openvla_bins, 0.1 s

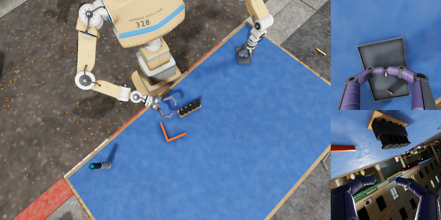R 57 -3 1015, 93 31 18, 35 -92 -19, 40, tips 0 -29 130, 0 28 131. L 564 -387 1260, 3 34 94, -99 -10 7, 3, tips 0 10 130, 0 -10 130. Base. Camera 1136, -5 -28 -96

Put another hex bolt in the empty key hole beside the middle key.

128 128 128 128 128 128 80 128 128 128 128 128 128 127 128 125 128 128 129 0 128 128 128 128 128 128 128 128 128
